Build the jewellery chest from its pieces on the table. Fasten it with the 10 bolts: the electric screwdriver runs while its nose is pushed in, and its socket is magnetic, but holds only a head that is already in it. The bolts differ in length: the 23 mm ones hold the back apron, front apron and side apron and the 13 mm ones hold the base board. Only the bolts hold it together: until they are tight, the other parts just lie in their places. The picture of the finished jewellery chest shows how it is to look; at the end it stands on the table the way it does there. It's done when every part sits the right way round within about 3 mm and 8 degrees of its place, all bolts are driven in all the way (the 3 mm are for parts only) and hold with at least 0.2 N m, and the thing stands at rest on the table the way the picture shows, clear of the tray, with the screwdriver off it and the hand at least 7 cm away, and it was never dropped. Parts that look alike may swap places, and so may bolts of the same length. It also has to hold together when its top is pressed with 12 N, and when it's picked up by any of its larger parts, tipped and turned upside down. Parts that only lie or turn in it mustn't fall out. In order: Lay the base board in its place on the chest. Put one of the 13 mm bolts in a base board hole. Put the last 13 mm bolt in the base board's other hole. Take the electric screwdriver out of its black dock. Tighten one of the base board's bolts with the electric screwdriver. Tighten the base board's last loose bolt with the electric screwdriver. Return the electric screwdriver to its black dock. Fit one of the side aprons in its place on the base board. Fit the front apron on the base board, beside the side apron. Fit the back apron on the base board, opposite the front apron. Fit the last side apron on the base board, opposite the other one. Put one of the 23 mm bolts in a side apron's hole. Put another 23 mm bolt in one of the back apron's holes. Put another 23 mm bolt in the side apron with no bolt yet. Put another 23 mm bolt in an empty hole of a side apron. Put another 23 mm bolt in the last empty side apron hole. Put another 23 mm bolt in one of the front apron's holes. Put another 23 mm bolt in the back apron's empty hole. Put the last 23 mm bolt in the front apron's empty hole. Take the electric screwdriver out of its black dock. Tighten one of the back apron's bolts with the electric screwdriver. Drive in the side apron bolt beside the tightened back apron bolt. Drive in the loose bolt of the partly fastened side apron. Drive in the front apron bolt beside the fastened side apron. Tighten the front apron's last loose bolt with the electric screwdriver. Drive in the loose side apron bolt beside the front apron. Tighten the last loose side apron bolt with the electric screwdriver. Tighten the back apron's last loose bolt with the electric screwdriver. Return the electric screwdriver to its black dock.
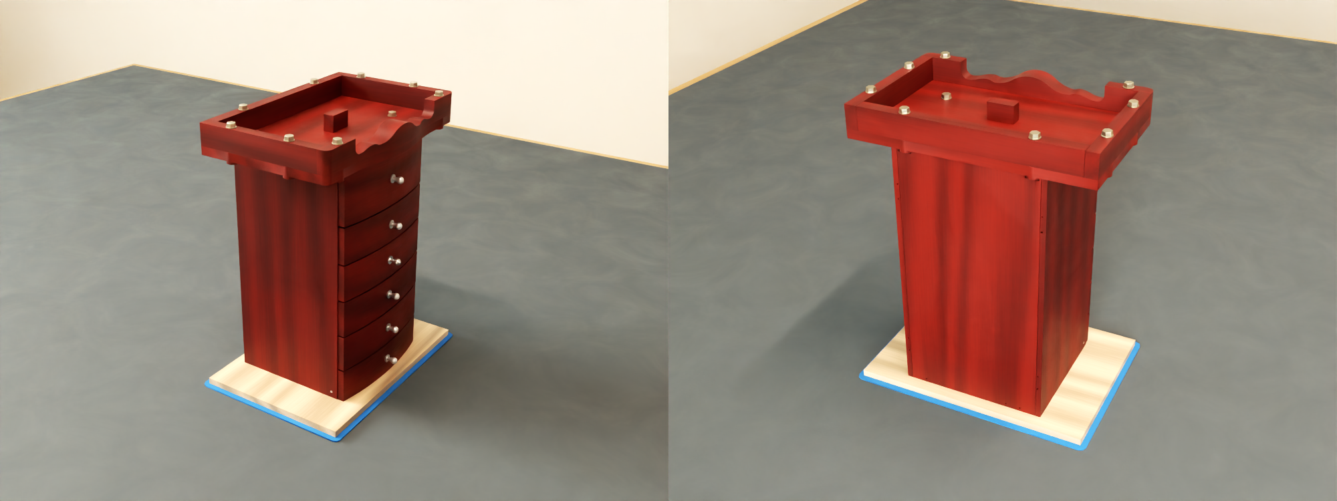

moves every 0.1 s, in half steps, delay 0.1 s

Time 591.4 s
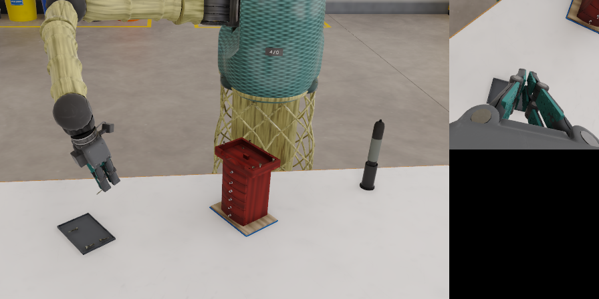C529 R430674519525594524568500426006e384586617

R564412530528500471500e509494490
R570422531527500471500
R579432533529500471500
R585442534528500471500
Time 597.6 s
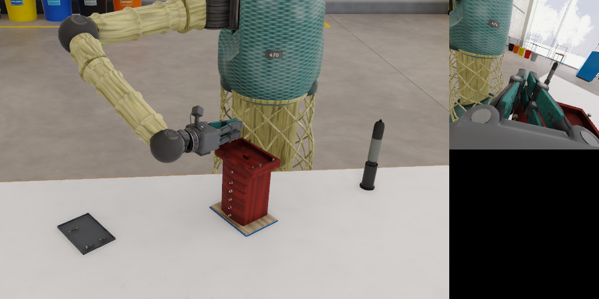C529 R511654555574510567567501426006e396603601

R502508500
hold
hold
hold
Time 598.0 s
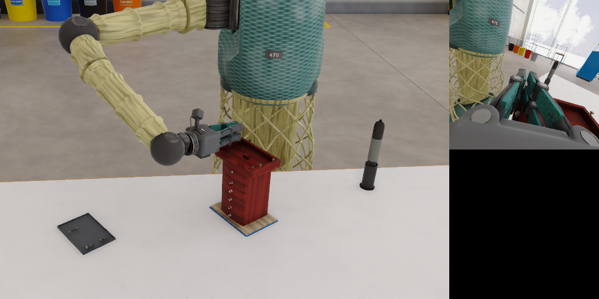C529 R511656555574510567567501426006e396604601

R500500500
hold
R502500500500500500514
R502498500500500500507
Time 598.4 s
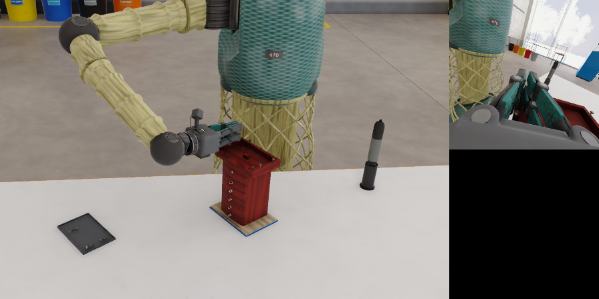C529 R511656555574510567567501426006e396604601

hold
hold
R500498502
hold
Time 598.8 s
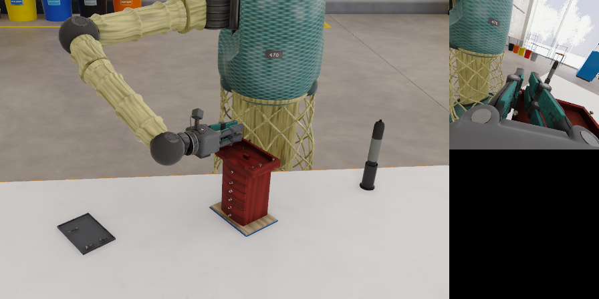C529 R511655555574510567567501426013e396604601

hold
hold
hold
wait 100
R497494496
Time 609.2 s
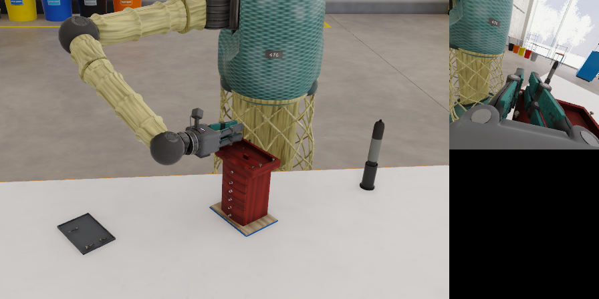C529 R511655555574510567567501426013e396604601

R492484489
R479476483
R462476480496500503500
R441484476491500510500
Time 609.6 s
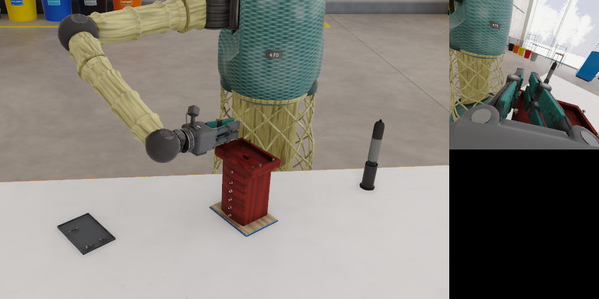C529 R507652552574511566567501426013e395603602

R424496470487502516500
R411502467481502521500
R405508468476500526500
R405508468474500529500
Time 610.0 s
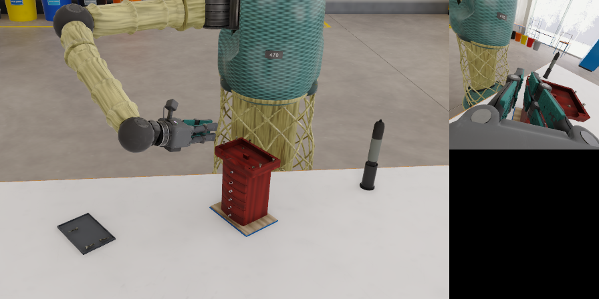C529 R490651546573527563565501424013e391597606

R407508465474502529500e482472527
R409510465476502528500
R405510466477502530500
R407512465477500530500
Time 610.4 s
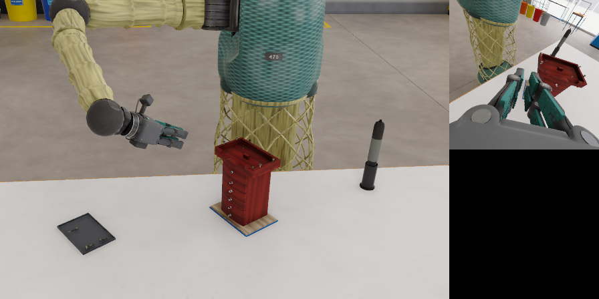C529 R470653538565552555564501423013e387591612

R405516466475500531500
R407520465475500531500
R405526466475502531500e487488520
R409532467477502530500
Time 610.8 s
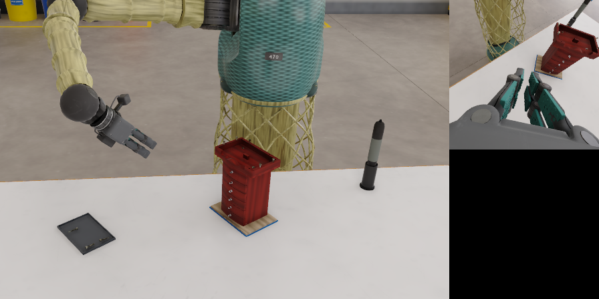C529 R449657531552574543563501422013e385585617

R413538468477502530500
R418548471475502531500
R422558473475502531500
R431570475477500530500e490510512
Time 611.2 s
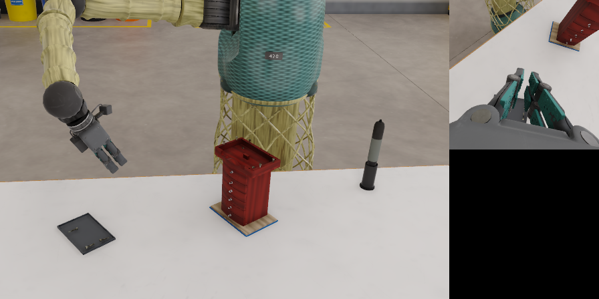C529 R430666524535589528561500421013e383583620

R441580478477500530500
R448590482475502531500
R455592485475502531500
R459588487476502528500e496518503
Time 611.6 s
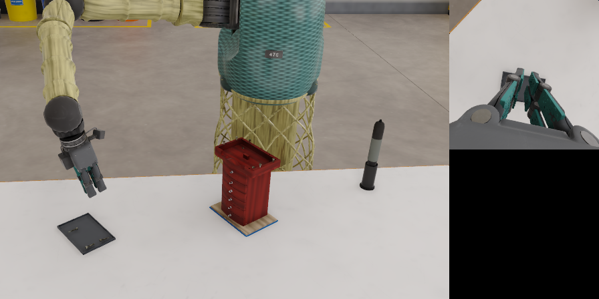C529 R417684519515598512560500420013e381586622

R466586490482502523500
R472576491489500516500
R483560493493500509500
R491544497
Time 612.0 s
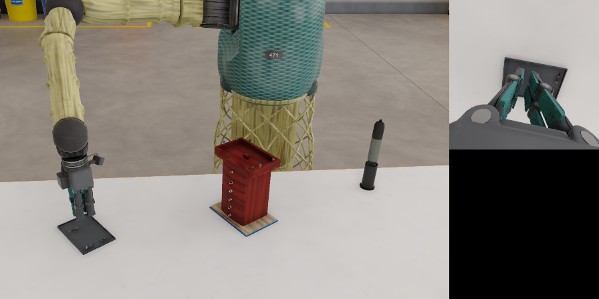C529 R410701517501600502560501420013e382589621

R500532500e501518496
R502520500498500500500
hold
R502500500
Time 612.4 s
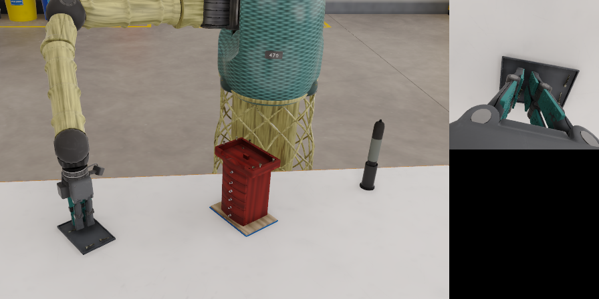C529 R409707517500600500559500419013e382593619

hold
hold
hold
hold
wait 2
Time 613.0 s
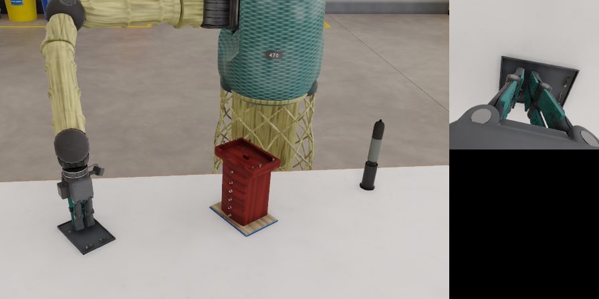C529 R409707517500600500559500419013e382593619

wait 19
R502500502
hold
R502502502
R502504500
R502504500
R500504502
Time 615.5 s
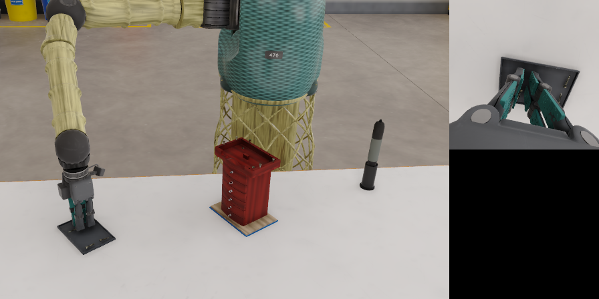C529 R409708517500600500559500419013e383593619

R500504502
hold
R502502500
R502504500
